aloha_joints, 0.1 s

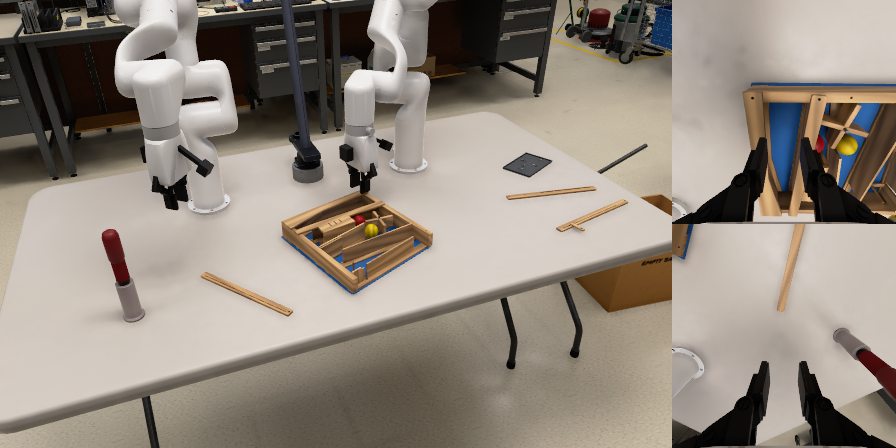R joints -3 -23 -10 139 -5 64 -61, 403 -420 230, 0 -1 -100, 77 -63 0, 31. L joints 27 -11 20 149 7 42 149, 301 66 115, -1 0 -100, 96 29 -1, 35. Camera 1566 -414 833, -81 26 -53, 33 94 -4
[0.475, -0.197, 0.357, 2.595, 0.115, 0.740, 2.609, 0.40, -0.050, -0.399, -0.183, 2.419, -0.082, 1.120, -1.065, 0.35]

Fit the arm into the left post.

[0.410, -0.217, 0.272, 2.609, 0.095, 0.752, 2.468, 0.40, -0.050, -0.399, -0.183, 2.419, -0.082, 1.121, -1.064, 0.35]
